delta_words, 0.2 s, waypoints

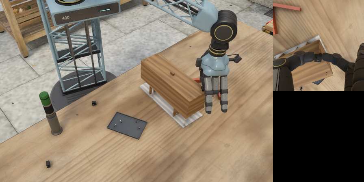R 275 710 725, -1 100 -1, 12 -1 -99, 16, tips 0 -21 158, 30 114 166, 0 18 160, -30 115 164. Base. Camera 1638, 0 71 71, 100 0 0

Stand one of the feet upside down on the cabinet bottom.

R right 0 open 2t500499500i500502499m500501500r500501500 B500500500
